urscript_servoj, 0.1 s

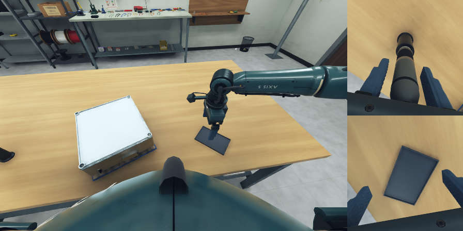R joints 94 38 -106 107 -91 76 -22, 431 -145 117, 0 -1 -100, 100 0 0, 110. L joints 79 80 -74 42 -95 93 0, 341 732 173, -1 -1 -100, 62 -78 0, 50. Torso joints 368. Base. Head 0 48. Camera 108 0 535, 67 0 -74, 0 -100 0
servoj([1.6492, 0.6692, -1.8545, 1.8676, -1.5820, 1.3329, -0.3827]) # right
rq_move(0) # right
servoj([1.3762, 1.3976, -1.3000, 0.7269, -1.6530, 1.6164, -0.0077]) # left
rq_move(138) # left
set_torso([0.368])
set_base([0.000, 0.000, 0.0000])
set_head([0.0004, 0.8355])

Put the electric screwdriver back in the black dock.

servoj([1.4453, 1.3872, -1.2785, 0.7115, -1.7147, 1.6804, -0.0169]) # left
set_base([0.000, 0.000, 0.0004])
